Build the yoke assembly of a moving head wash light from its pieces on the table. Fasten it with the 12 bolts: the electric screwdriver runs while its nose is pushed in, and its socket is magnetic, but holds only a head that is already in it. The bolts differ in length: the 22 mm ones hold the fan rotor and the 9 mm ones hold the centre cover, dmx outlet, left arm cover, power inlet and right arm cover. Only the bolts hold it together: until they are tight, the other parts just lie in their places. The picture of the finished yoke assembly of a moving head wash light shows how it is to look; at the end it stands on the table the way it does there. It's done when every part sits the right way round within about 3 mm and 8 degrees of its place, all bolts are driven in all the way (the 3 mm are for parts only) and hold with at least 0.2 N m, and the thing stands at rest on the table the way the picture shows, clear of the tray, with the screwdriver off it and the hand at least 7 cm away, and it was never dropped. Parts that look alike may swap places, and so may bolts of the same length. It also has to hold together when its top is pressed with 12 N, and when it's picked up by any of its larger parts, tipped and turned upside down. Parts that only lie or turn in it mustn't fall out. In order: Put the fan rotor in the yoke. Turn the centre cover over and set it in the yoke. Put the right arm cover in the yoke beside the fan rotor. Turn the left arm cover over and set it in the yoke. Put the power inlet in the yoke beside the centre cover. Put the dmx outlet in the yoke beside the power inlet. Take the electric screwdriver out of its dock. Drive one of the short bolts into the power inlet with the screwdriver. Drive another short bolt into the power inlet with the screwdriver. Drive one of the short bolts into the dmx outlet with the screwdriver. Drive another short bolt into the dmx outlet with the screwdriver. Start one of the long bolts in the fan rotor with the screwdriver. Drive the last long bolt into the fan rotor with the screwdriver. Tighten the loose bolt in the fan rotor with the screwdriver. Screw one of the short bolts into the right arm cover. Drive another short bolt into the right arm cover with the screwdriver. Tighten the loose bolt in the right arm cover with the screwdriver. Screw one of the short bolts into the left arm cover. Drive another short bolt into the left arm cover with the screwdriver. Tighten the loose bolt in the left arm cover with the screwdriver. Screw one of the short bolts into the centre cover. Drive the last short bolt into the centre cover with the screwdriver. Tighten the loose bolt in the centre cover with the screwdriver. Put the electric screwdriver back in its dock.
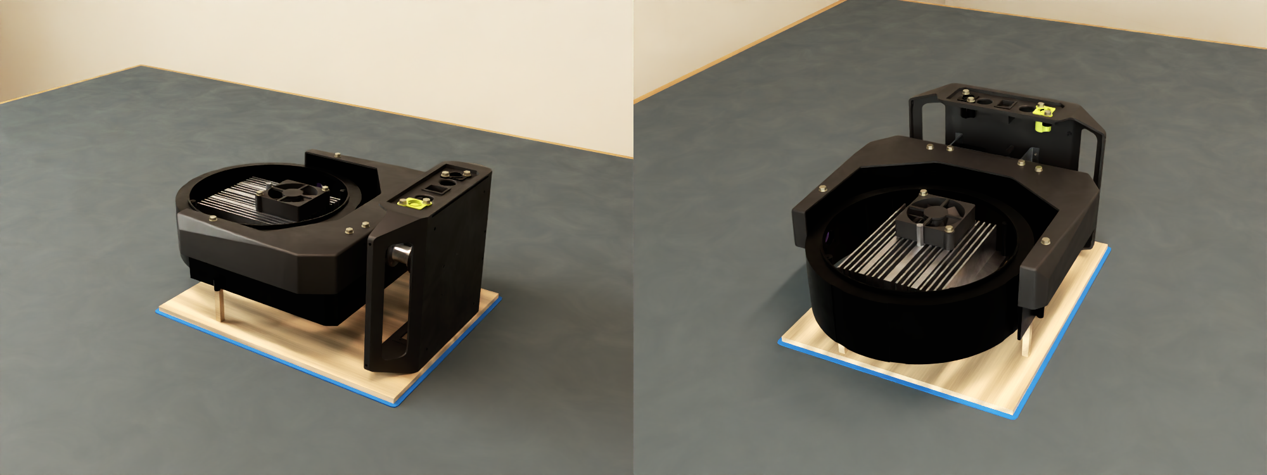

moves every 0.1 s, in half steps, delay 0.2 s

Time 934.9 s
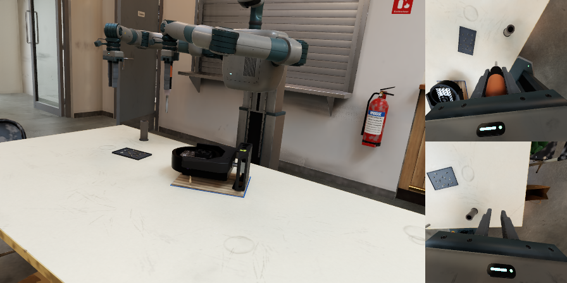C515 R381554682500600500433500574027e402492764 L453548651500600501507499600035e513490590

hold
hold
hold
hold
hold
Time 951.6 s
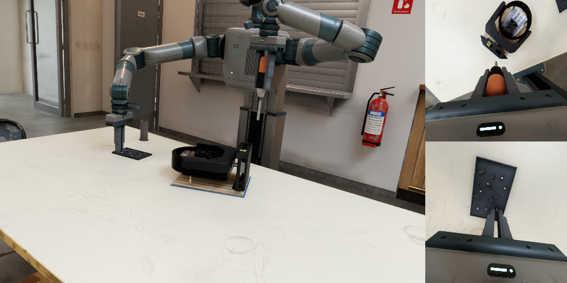C515 R407617613500600500461500408009e405518692 L547529553499600500442499581035e629485553

R501498503500500500491
hold
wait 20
R501496503 L498496505
R501486503 L487498509501502503500
R503472503 L468500516502506505500
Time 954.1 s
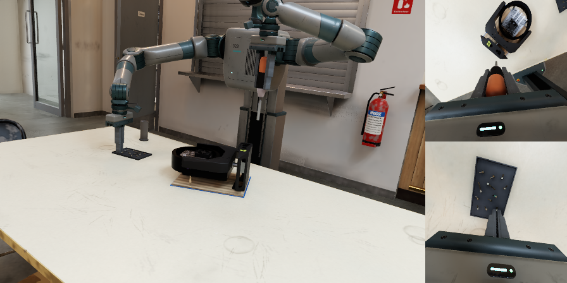C515 R407617613500600500461500408001e405518692 L547529553499600500442499581035e629485553

R504456502498502499500 L443506524504512511500
R509442500494504493500 L416510534507516514500
R522426495488510479500 L393518542509520519500
R537416491479514464500 L378524546512524523500
R552404486473520453500 L371524551513526524500
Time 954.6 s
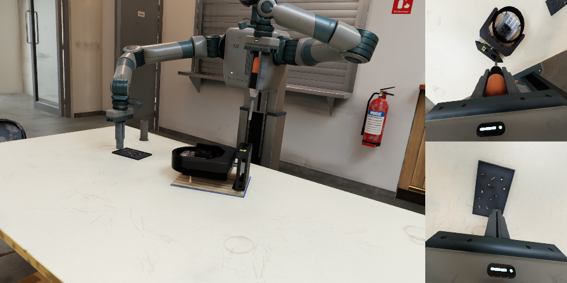C515 R408610612502600499460499408001e403514695 L537531557494600504448494585035e621487551

R559398485469522447500 L370522553513526525500e418530487
R559398487469522448500 L371522556511526525500
R551406488471520452500 L373524557510524526500
R542422490476516461500 L376524556510524526500
R533438491482514468500 L375522553509524528500
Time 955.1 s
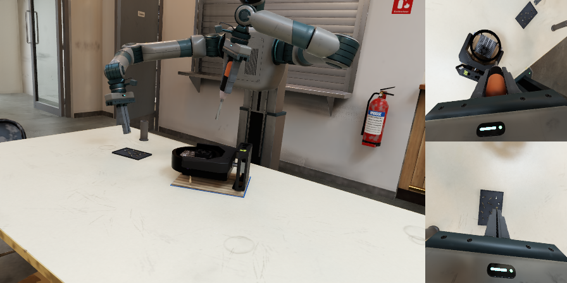C515 R419590609532592477447498416001e399512710 L510536567479597515467479592035e604493548

R523454493487510476500 L373520552507524527500
R515470496491506485500 L370520553506524529500e413542507
R509482500495502491500 L370520553506524529500
L372520549506522531500
R502494501 L371518547506522531500
